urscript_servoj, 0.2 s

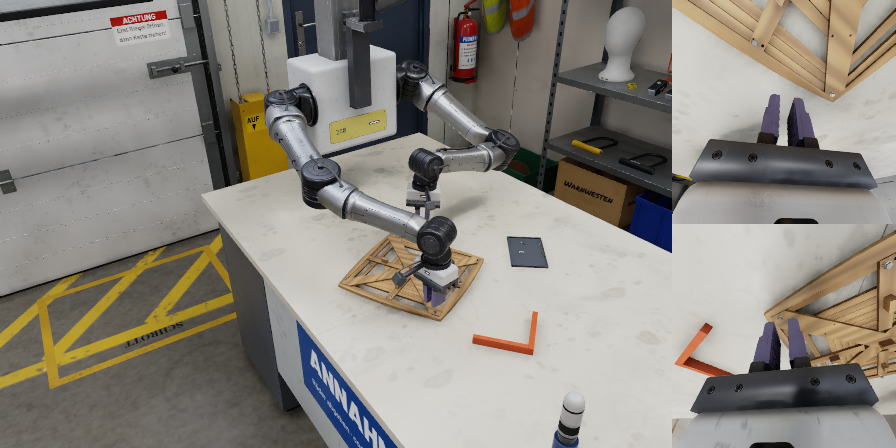R joints 78 15 -87 44 -98 82 -68, 698 -171 58, -1 1 -100, -99 -13 1, 14. L joints 61 21 -76 113 67 -100 48, 405 13 76, -1 -5 -100, -63 -78 4, 14. Torso joints 261. Base. Camera 1524 -852 896, -77 40 -51, 49 87 -6
servoj([1.3588, 0.2652, -1.5156, 0.7688, -1.7072, 1.4272, -1.1944]) # right
rq_move(218) # right
servoj([1.0625, 0.3624, -1.3289, 1.9799, 1.1640, -1.7444, 0.8336]) # left
rq_move(218) # left
set_torso([0.261])
set_base([0.000, 0.000, 0.0000])

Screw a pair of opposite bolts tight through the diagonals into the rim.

servoj([1.3410, 0.2285, -1.5197, 0.6906, -1.7144, 1.3987, -1.2423]) # right
servoj([1.0874, 0.2616, -1.4187, 1.9736, 1.1517, -1.7431, 1.1207]) # left
